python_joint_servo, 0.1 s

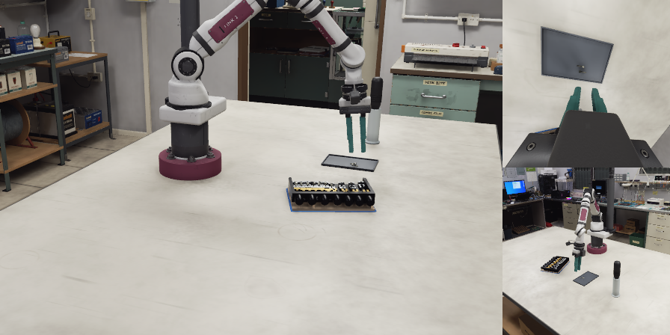R joints -24 42 97 -19 42 -76, 423 169 65, 13 -4 -99, 99 10 12, 21. Camera 661 -1350 532, -32 89 -33, 94 34 1
arm.servo_j([-0.424, 0.725, 1.687, -0.334, 0.739, -1.323])
arm.gripper.move(0.021)

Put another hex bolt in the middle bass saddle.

arm.servo_j([-0.431, 0.829, 1.564, -0.242, 0.850, -1.372])
arm.gripper.move(0.019)
